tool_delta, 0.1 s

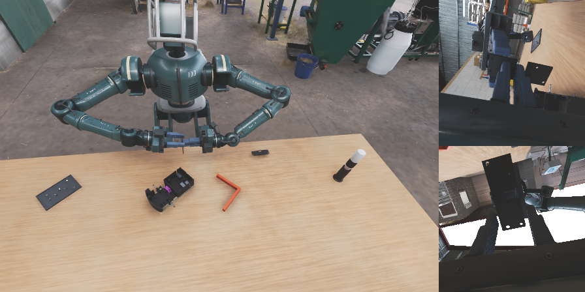R -121 672 607, 97 19 15, -16 0 99, 41. L -106 691 610, -99 0 -16, 0 100 -1, 7. Base. Camera 863, 5 75 65, 100 -6 0

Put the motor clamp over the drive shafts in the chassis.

R500500495500500500506 L500500500500500500498 B500500500
